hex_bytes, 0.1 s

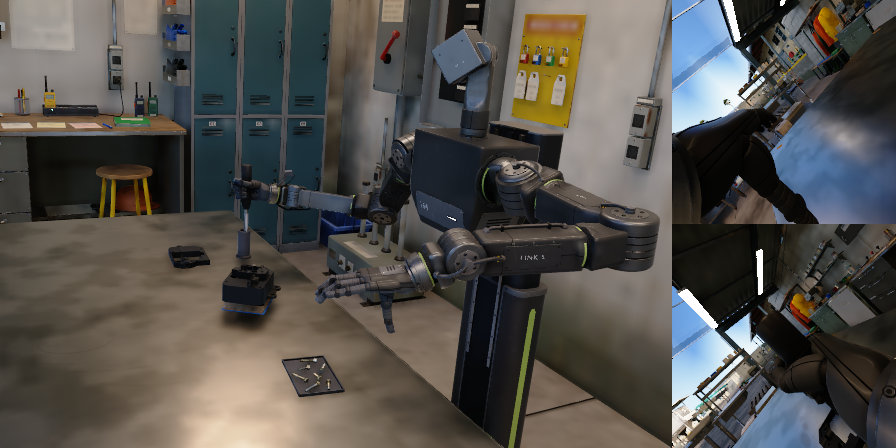R -274 465 1916, -56 -8 -83, -82 -14 56, 0, tips 29 51 88, 17 31 64, 5 31 64, -8 27 62, -17 26 60. L 57 442 981, -42 91 -3, 90 42 6, 81, tips 12 28 93, 18 -106 93, 3 -106 95, -10 -106 92, -25 -102 73. Base. Camera 699, 2 28 96, 100 -6 0

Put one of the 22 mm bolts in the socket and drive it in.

890817815800800800FFF800800800800800800800800800800800800800800800800800800800800800000800800800800800800800800800800800800800800800800800800
